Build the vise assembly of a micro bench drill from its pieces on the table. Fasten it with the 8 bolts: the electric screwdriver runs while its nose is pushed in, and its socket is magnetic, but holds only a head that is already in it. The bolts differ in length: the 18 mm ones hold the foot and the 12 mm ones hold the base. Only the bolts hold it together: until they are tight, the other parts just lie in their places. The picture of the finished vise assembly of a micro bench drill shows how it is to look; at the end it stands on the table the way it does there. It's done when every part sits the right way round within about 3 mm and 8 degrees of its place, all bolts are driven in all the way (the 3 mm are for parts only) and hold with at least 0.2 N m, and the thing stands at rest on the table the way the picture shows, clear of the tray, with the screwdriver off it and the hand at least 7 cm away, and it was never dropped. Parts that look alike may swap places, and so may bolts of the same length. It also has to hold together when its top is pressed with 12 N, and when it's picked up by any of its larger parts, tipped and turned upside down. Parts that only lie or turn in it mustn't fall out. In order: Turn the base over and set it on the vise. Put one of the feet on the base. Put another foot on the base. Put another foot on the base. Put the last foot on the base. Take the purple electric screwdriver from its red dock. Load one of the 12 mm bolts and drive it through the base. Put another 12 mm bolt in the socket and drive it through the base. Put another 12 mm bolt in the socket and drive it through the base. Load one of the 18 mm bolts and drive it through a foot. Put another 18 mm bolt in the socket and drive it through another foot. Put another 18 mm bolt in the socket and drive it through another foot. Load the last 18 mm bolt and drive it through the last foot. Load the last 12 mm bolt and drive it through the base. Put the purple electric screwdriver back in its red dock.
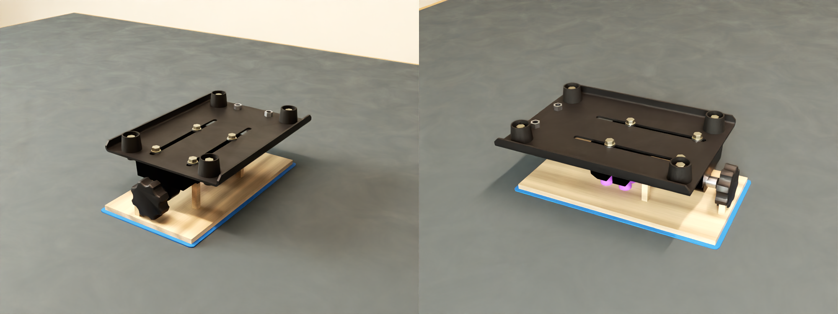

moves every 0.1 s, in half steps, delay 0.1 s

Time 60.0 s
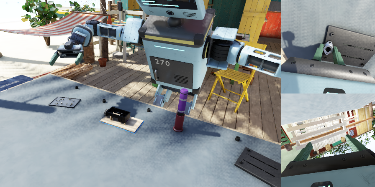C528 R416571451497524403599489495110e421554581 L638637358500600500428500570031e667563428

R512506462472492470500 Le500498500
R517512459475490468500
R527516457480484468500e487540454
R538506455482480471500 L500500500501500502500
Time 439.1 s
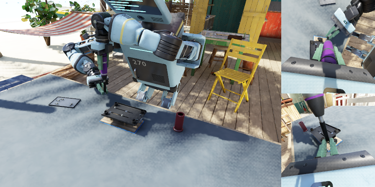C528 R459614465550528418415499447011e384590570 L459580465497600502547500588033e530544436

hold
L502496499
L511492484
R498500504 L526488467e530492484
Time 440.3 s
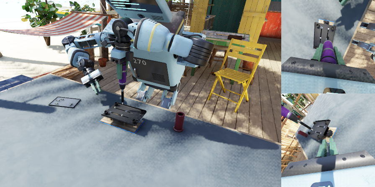C528 R449618469546545424416549479010e382579575 L485583445497600502547500588033e558544425

R471508499550538459500 L518524487
R469510500549540462500 L504524495e508508497
R469510500548542463500 L500514500
R472510501546544464500
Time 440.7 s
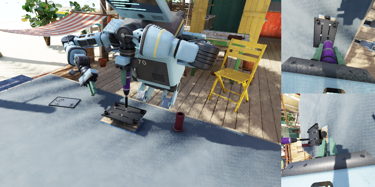C528 R442620469540560431436572525010e382578574 L488589442497600502547500588033e563548423

R471508499545546467500
R469508500545550470500
R469508500543552471500
R468510501541554472500
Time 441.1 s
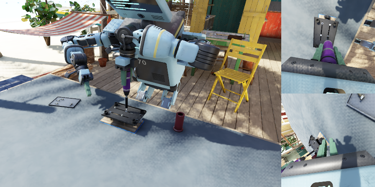C528 R436622469533573440472568567010e381577571 L488589442497600502547500588033e563548423

R469508500540556473500
R469508500539558475500
R469508500538558478500e495496473
R471508502537560479500 Le498498501
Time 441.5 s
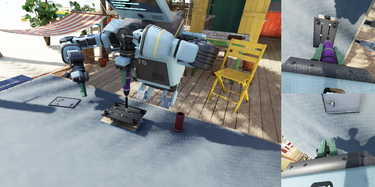C528 R429623469525583451518546587010e381578566 L488589442497600502547500588033e563548423

R471506502536562482500
R471506502534564483500
R471510502531566485500
R469506500530568488500
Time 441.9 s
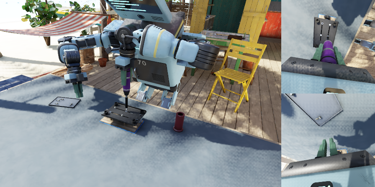C528 R422625470517592464563518576010e381577560 L488589442497600502547500588033e563548423

R469506500530568491500
R471506502529568494500
R471508502526568496500
R471508502523570500500e502494470
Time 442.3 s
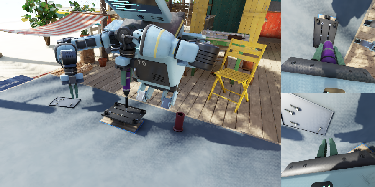C528 R416627470509597478593500536010e381577554 L488589442497600502547500588033e563548423

R471506502522568501500
R472504501520564502500
R477512500515554505500
R482522502510540505500
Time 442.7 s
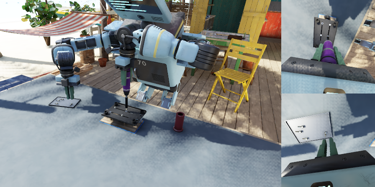C528 R410628470500600492599498486010e382577548 L488589442497600502547500588033e563548423

R492530503506522501500
R497530499
R500518500
R500506500
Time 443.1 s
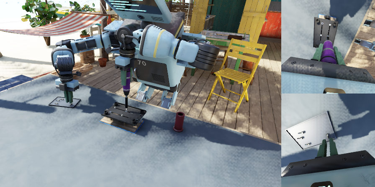C528 R408634470498600495596500472010e383579546 L488589442497600502547500588033e563548423

hold
hold
hold
hold
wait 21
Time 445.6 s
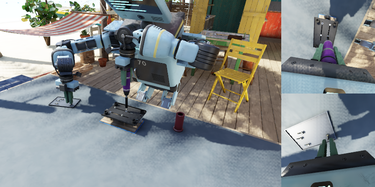C528 R408634470498600495596500472010e383580546 L488589442497600502547500588033e563548423

hold
hold
hold
hold
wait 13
